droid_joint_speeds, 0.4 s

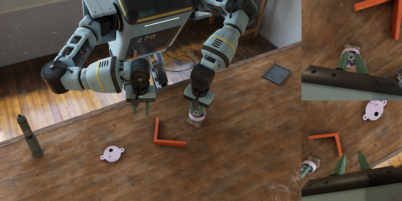R joints 105 52 -71 119 85 -100 -91, 448 -234 892, 0 0 -100, -41 -91 0, 36. L joints 141 0 -129 85 -60 57 9, 511 -5 838, 0 1 -100, -85 -52 0, 24. Torso joints 369. Base. Camera 1139 -537 1727, -62 31 -72, 44 90 1

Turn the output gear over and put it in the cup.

[0.00, 0.00, 0.00, 0.00, 0.00, 0.00, 0.00, 0.67, -0.08, -0.12, 0.00, -0.22, 0.10, 0.24, -0.07, 1.00, 0.000, 0.000, 0.000, 0.000]
